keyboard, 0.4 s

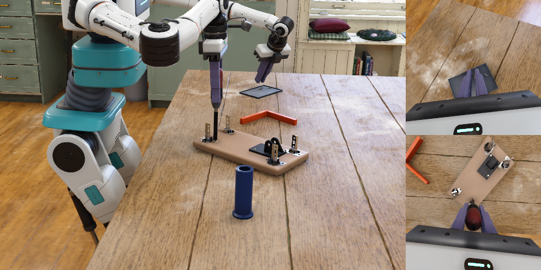R 45 458 1470, 5 100 -1, -19 0 -98, 33. L 229 572 2068, -24 87 44, 88 1 47, 11. Base. Camera 619, 0 36 93, 100 -1 0

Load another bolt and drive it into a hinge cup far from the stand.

R> f3 x33
